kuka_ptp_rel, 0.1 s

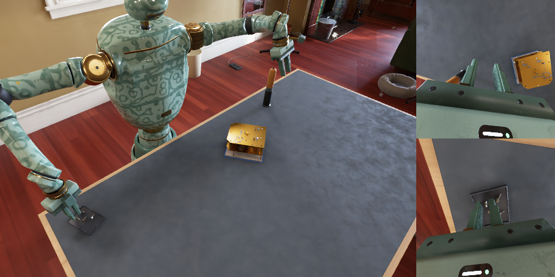R joints 41 99 -70 105 103 -50 1, 327 -541 32, 12 5 -99, -33 95 0, 15. L joints 100 76 -70 110 122 -122 77, 484 437 310, 30 14 -94, 10 -99 -12, 33. Torso joints 280. Base. Camera 1026 -527 866, -54 50 -68, 68 74 0

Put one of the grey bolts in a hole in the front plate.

R: PTP_REL {A1 -0.13, A2 -0.29, A3 -0.12, A4 -0.24, A5 -0.25, A6 0.27, A7 -0.02}
